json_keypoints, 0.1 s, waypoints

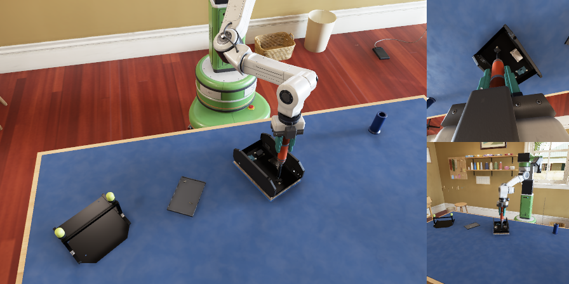R 979 -51 940, 10 0 -99, -10 -100 -1, 30. Base. Camera 1664 -425 1819, -65 13 -75, 19 98 0
{"arm": {"points": [966.9, -50.7, 1059.2, 981.5, -25.7, 940.1, 976.6, -75.3, 939.6]}, "base": [0.0, 0.0, 0.000]}

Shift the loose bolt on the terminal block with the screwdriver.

{"arm": {"points": [968.7, -50.3, 1058.9, 980.3, -40.6, 939.4, 978.3, -60.5, 939.3]}, "base": [-0.2, 0.2, 0.000]}
